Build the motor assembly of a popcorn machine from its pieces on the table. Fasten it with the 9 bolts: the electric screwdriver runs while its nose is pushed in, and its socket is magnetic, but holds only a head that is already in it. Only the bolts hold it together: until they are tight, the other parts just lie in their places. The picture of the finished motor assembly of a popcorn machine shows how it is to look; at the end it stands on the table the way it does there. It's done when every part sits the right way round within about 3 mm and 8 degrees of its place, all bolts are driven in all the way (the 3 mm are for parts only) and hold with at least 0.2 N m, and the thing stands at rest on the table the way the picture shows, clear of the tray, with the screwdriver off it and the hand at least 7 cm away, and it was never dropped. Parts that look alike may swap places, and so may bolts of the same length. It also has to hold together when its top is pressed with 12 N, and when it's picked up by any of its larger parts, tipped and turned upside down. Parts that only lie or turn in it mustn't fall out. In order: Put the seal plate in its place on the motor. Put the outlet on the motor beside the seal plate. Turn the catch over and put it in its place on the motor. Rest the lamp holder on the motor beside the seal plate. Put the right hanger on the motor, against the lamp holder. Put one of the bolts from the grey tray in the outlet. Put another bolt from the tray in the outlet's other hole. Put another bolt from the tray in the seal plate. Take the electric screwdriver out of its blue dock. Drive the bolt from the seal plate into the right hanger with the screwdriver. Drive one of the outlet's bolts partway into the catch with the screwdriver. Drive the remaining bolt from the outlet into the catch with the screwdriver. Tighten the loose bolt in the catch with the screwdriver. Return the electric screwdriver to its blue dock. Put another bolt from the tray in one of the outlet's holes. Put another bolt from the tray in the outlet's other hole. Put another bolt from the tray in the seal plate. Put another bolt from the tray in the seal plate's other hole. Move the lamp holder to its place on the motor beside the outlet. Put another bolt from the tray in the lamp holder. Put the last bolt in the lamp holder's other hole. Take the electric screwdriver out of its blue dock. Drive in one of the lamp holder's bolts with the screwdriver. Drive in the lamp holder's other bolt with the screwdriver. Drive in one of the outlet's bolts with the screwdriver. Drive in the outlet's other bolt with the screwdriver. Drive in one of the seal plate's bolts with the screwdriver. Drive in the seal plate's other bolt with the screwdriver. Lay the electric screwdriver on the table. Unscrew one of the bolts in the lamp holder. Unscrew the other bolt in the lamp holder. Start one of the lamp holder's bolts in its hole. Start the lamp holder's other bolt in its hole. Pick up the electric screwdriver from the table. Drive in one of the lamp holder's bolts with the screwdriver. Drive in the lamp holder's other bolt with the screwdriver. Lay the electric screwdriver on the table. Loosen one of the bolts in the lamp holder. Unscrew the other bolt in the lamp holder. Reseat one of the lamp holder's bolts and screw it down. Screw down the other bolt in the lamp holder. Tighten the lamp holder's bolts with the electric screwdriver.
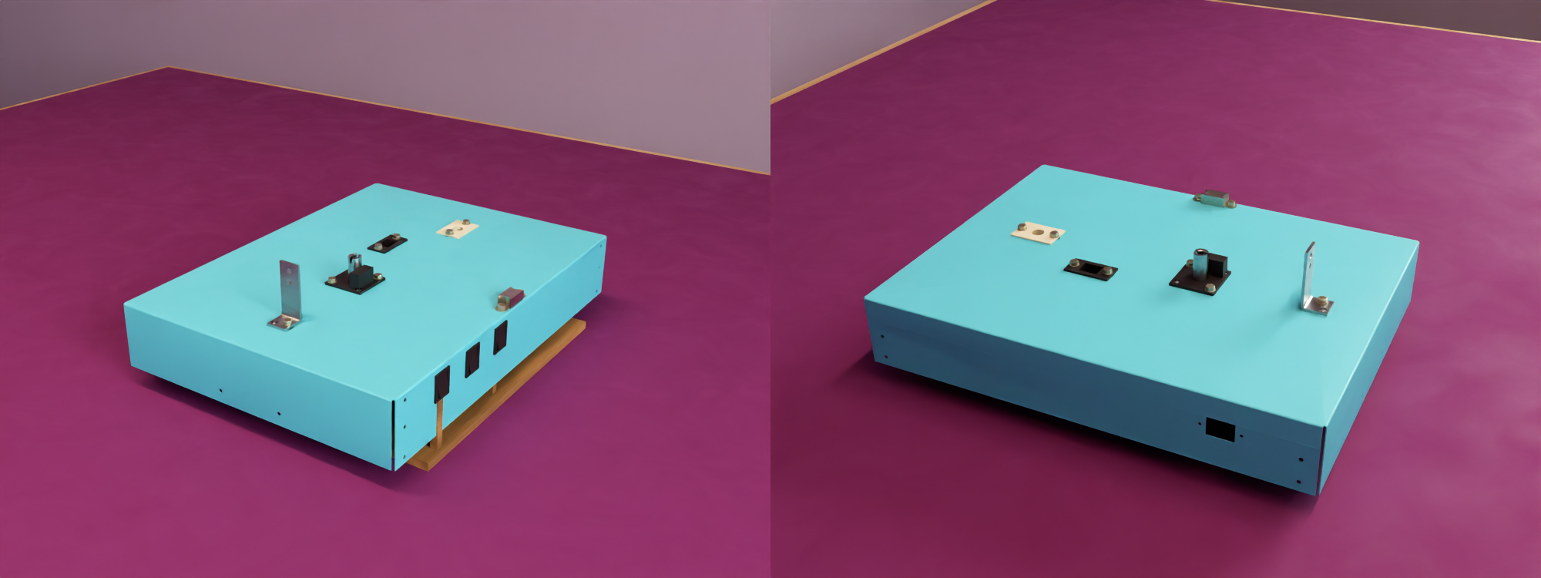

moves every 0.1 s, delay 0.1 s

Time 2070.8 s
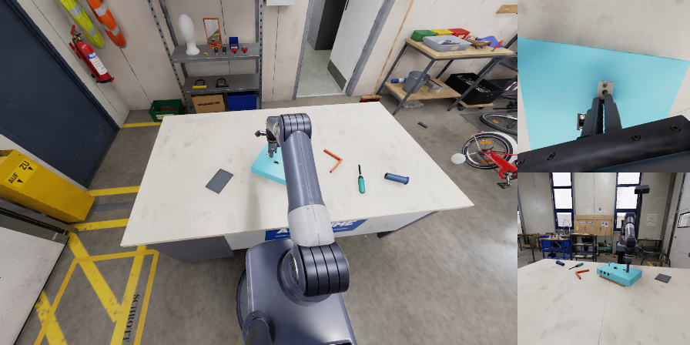C554 R513695423500600499501501600006e521588354 E494554

R500499499500457500500
R500499499500451500500
R500499498500450500500
R500499498500450500500
R500499498499450500500
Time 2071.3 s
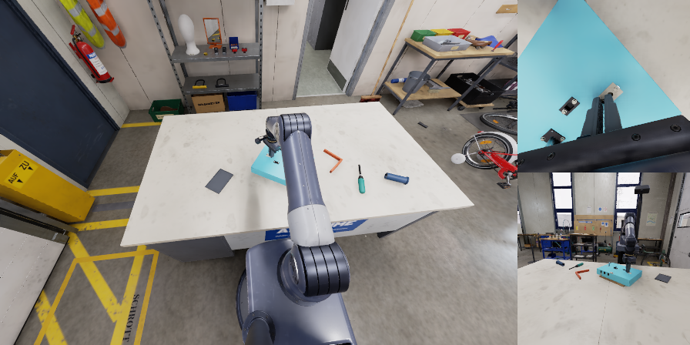C554 R517693421501600500427500568006e524586351 E494554

R500499498499451500500
R500499497499451501500
R500499497499450501500
R500499498500449500500
R500499498500450500500
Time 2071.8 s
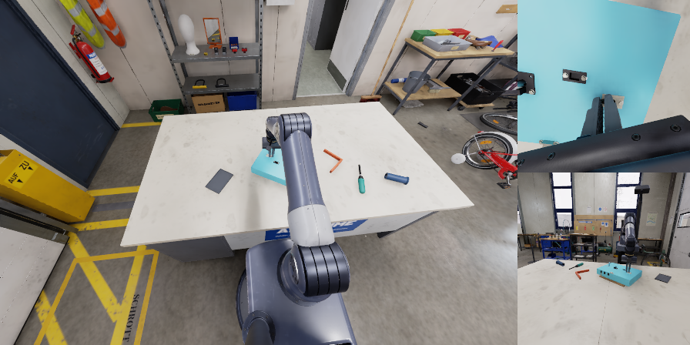C554 R517693421500600500402500480006e524586351 E494554

R500499498499450500500
R501499498499451500500
R501499499500451500500
R501499499500450500500
R501499499500450500500
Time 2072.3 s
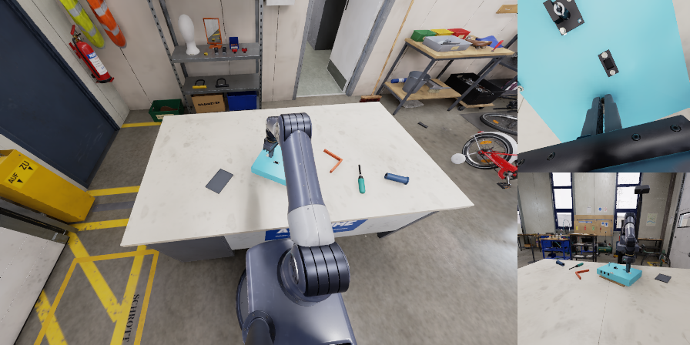C554 R517693421499600500460499408006e525586351 E494554

R501499498500451500500
R501499498500450500500
R501499499500450500500
R502499499500451499500
R501499499500451499500
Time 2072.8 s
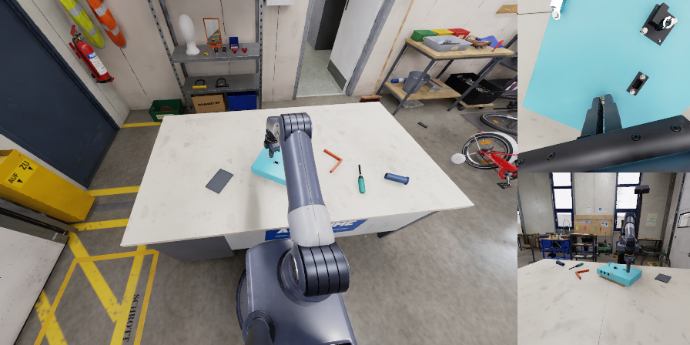C554 R517693421499600499543500410006e525586351 E494554

R501499499500458500500
R501499499500477500500
hold
hold
hold
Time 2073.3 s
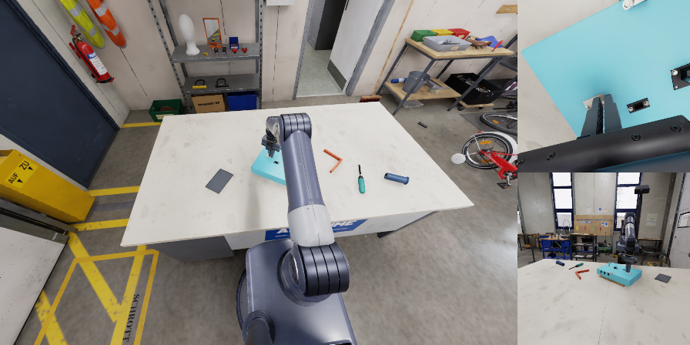C554 R513695423500600499585500448006e521588354 E494554

hold
hold
R501499499500500500514
R501499499500500500506
hold
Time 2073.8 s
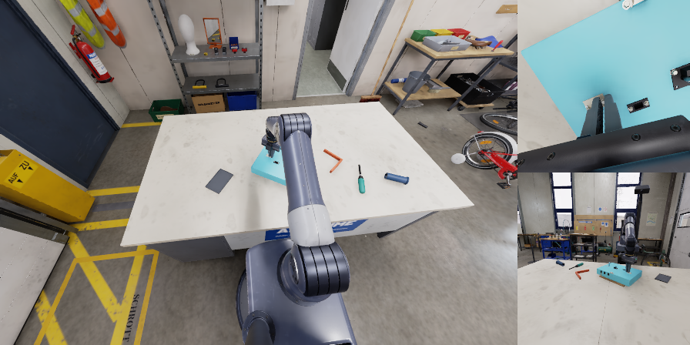C554 R513695423500600499585500448015e521588354 E494554

R500499500500515500500
R500498500500536500500
R500499499500547500500
R500499498500549500500
R500499499500549500500
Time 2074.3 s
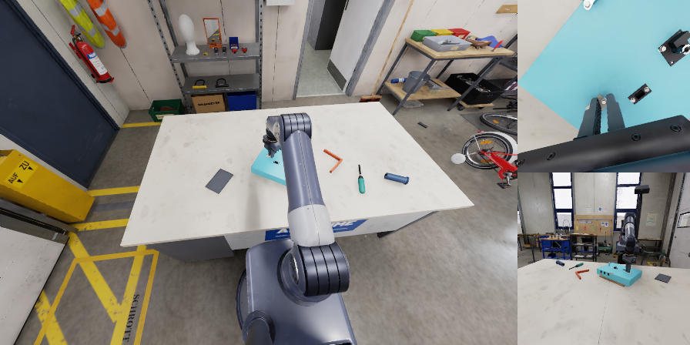C554 R513695423500600499546499411012e521588353 E494554

R501499500500551500500
R501500499500549500500
R501499499500549500500
R500499499500550500500
R501499499500549500500
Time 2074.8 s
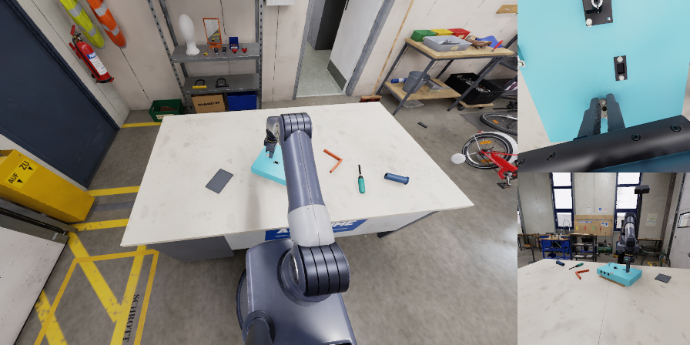C554 R513695423499600499455499411012e521587353 E494554

R501499499500550500500
R501499500500550500500
R500499500500550500500
R500499499500549500500
R500499498500550500500
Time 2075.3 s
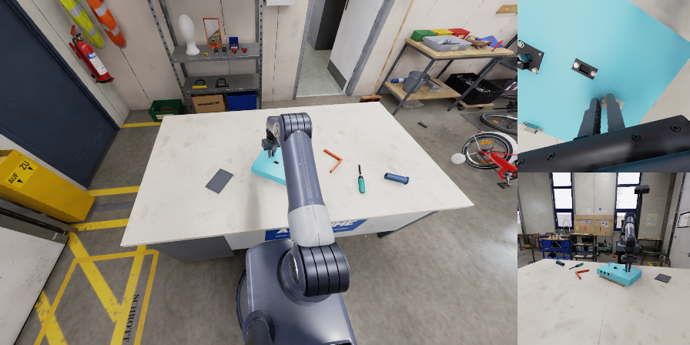C554 R513695423500600499401500485012e521587353 E494554

R501499498500550500500
R501499499500549500500
R501499500500550500500
R500500499500551500500
R500500499500549500500
